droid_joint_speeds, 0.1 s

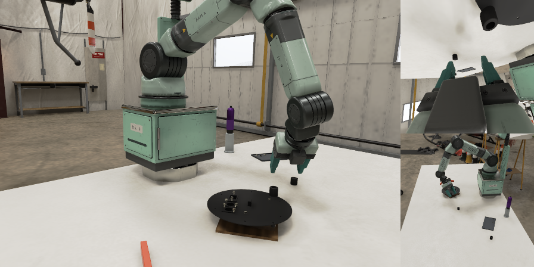R joints -6 57 -1 99 35 58 20, 386 115 855, -46 43 -77, -68 -73 0, 64. Camera 806 -572 1091, -74 65 -19, 66 75 2

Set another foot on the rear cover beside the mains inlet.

[-0.53, -0.26, -0.05, 0.30, -0.14, -0.67, 0.13, 0.32]
